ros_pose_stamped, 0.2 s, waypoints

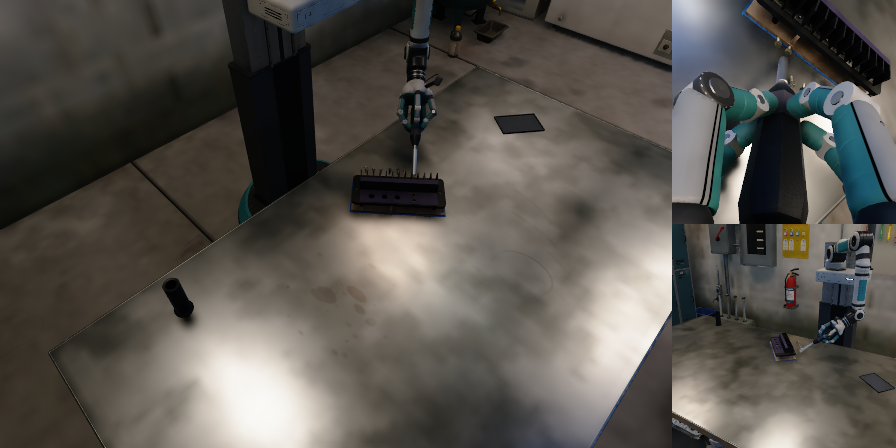R 493 85 95, 54 -65 -53, -84 -48 -27, 26, tips 0 -22 143, 17 -6 144, 9 17 143, -16 17 144, -23 -9 144. Base. Camera 1103 -917 973, -45 46 -76, 73 69 -1
pose: {position: {x: 0.4927, y: 0.0847, z: 0.0951}, orientation: {x: 0.722, y: -0.494, z: 0.466, w: 0.133}}
gripper: {position: 0.0262}
thumb: {thumb_x: 0.0000, thumb_y: -0.0216, thumb_z: 0.1427}
index: {index_x: 0.0166, index_y: -0.0056, index_z: 0.1437}
middle: {middle_x: 0.0086, middle_y: 0.0167, middle_z: 0.1428}
ring: {ring_x: -0.0159, ring_y: 0.0166, ring_z: 0.1442}
little: {little_x: -0.0228, little_y: -0.0091, little_z: 0.1443}
base: {forward: 0.0000, left: 0.0000, turn_left: 0.000}

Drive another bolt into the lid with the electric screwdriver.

pose: {position: {x: 0.4947, y: 0.0840, z: 0.1007}, orientation: {x: 0.726, y: -0.497, z: 0.457, w: 0.130}}
gripper: {position: 0.0125}
thumb: {thumb_x: -0.0020, thumb_y: 0.0031, thumb_z: 0.1249}
index: {index_x: -0.0121, index_y: 0.0062, index_z: 0.1210}
middle: {middle_x: -0.0034, middle_y: -0.0113, middle_z: 0.1218}
ring: {ring_x: 0.0022, ring_y: -0.0175, ring_z: 0.1150}
little: {little_x: 0.0133, little_y: 0.0058, little_z: 0.1152}
base: {forward: 0.0000, left: -0.0003, turn_left: 0.000}
